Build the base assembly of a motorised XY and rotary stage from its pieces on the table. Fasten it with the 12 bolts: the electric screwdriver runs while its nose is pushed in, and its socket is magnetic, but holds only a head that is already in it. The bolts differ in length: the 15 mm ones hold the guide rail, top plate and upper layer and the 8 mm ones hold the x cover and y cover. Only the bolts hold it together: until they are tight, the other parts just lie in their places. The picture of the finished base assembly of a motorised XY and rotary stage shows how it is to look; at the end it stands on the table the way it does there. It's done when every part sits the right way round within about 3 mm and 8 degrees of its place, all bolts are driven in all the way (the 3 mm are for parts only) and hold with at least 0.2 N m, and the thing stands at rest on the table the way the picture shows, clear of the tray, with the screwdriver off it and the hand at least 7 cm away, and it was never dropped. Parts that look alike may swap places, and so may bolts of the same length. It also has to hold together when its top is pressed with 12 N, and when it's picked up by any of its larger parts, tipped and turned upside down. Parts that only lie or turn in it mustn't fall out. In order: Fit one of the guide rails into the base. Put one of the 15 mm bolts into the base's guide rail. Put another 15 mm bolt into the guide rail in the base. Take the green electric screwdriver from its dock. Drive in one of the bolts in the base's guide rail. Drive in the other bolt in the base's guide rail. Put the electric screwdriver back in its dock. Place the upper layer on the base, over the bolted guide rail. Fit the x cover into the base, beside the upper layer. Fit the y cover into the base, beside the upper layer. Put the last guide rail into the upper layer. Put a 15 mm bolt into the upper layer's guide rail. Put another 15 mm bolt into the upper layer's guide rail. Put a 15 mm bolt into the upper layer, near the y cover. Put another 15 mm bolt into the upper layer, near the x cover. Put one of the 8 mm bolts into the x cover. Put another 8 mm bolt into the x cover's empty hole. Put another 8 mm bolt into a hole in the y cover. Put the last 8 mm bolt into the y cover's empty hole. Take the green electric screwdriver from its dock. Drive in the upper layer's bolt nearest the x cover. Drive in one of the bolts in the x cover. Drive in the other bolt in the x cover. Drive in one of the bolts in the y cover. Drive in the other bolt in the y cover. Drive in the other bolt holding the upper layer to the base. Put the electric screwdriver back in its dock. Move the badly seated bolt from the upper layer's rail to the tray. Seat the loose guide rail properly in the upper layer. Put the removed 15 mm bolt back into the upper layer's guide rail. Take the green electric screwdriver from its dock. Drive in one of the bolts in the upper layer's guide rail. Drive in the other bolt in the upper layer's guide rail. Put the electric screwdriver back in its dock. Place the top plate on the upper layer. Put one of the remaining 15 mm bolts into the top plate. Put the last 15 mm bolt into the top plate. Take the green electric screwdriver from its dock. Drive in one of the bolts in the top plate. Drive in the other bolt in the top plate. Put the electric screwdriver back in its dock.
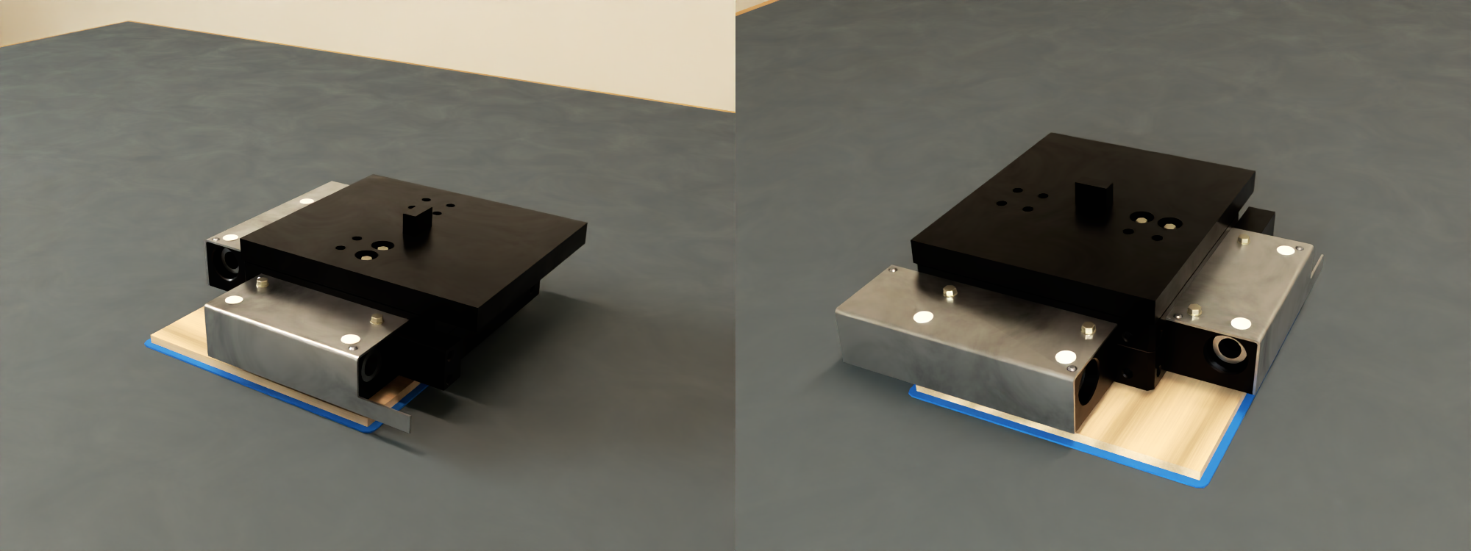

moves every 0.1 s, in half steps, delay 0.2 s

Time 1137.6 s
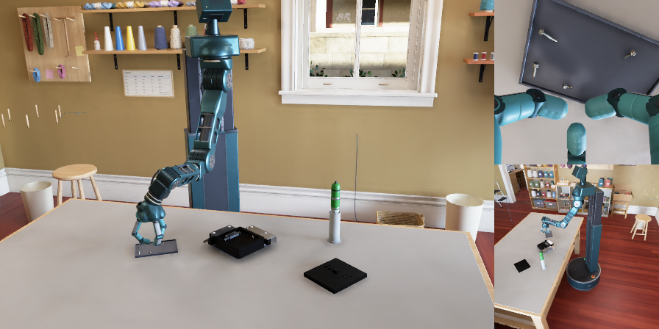C518 R413688613503599490600498503020t500482636i516509637m484509636e452632682

hold
hold
hold
hold
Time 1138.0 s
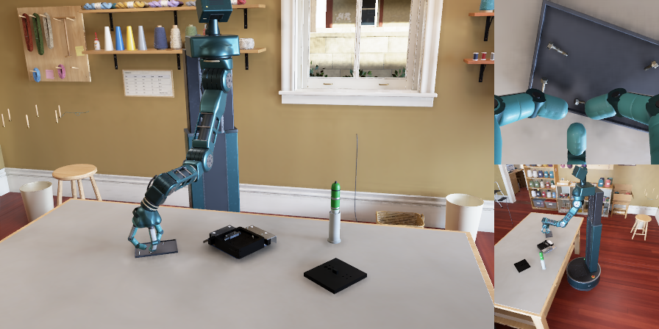C518 R410692613502599490600498500020t500482636i516509637m484509636e451632681

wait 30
Rt500501500i499499500m501499500
R500504500i499500500
R500508500t500503499i497498498m503498498
R500512500i497498498
R500514500
